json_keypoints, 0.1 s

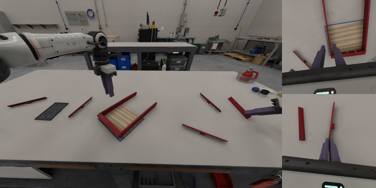R 564 -609 27, 55 28 -78, -14 -90 -42, 4. L 586 194 132, 0 1 -100, -63 -78 -1, 28. Base. Camera 158 3 431, 82 3 -57, 4 -100 0
{"right": {"points": [497.4, -642.9, 121.4, 565.4, -598.6, 32.2, 562.1, -619.8, 22.4]}, "left": {"points": [585.8, 193.8, 252.2, 571.1, 175.9, 132.1, 601.1, 212.9, 132.4]}, "base": [0.0, 0.0, 0.000]}

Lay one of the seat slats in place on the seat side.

{"right": {"points": [497.9, -643.0, 124.4, 565.3, -600.5, 34.1, 562.4, -618.8, 25.6]}, "left": {"points": [586.0, 191.9, 252.2, 570.8, 173.4, 132.3, 600.8, 210.4, 132.2]}}
